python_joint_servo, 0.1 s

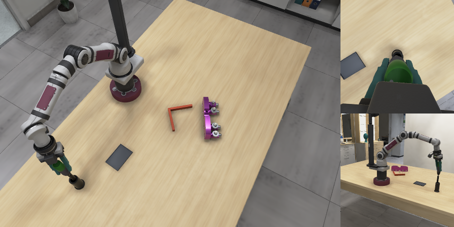R joints 81 42 64 -10 75 -66, 126 -535 212, 20 -17 -97, -64 -77 0, 32. Camera 628 -577 1158, -25 43 -87, 86 51 0
arm.servo_j([1.413, 0.730, 1.114, -0.176, 1.302, -1.149])
arm.gripper.move(0.032)

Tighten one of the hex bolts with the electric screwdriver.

arm.servo_j([1.352, 0.627, 1.261, -0.162, 1.238, -1.071])
arm.gripper.move(0.000)
